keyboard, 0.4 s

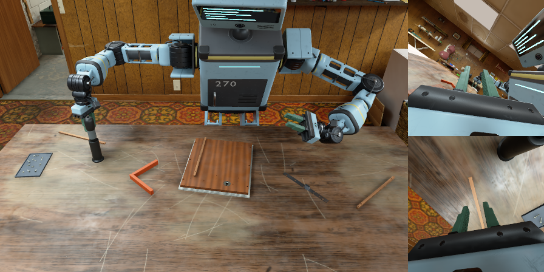R -503 748 1172, 1 100 0, -37 0 -93, 32. L 308 603 985, -88 -44 -18, 2 -41 91, 28. Base. Camera 1587, 0 56 83, 100 0 0

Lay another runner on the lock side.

R> d3 f44 w1
